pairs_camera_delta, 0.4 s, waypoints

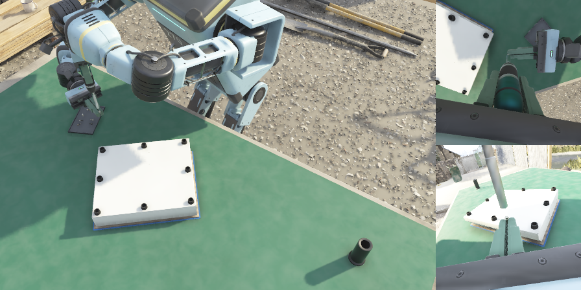R -403 -111 1301, 64 67 -37, -76 49 -42, 2. L -396 -211 1170, 0 65 76, -37 -71 60, 31. Base. Camera 1819, 0 -65 -76

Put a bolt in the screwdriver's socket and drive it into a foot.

R: position x=+0 y=-1 z=-1 rotation rx=-0.2 ry=-0.2 rz=+0.1 grip=-2 | L: position x=+1 y=+7 z=+11 rotation rx=+0.0 ry=+0.3 rz=+0.4 grip=-31
